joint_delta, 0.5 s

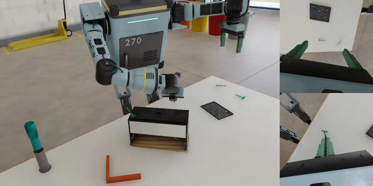R joints 82 8 -95 80 -75 67 -83, 330 85 51, -52 37 -77, 57 82 0, 4. L joints 113 73 -82 118 -83 101 -45, 399 367 313, 0 0 -100, -100 0 0, 110. Torso joints 467. Base. Camera 1337 -457 716, -83 28 -48, 36 93 -7

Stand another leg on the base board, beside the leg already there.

R517508510525508512520496 B500500500
